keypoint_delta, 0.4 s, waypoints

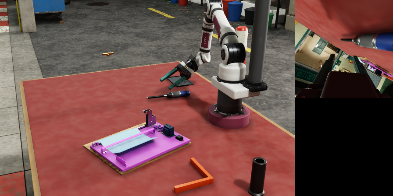R 83 619 1663, -78 37 -50, 62 43 -65, 49. Camera 1456, -1 38 92, 100 2 0

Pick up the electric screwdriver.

R533510478501534563464492535
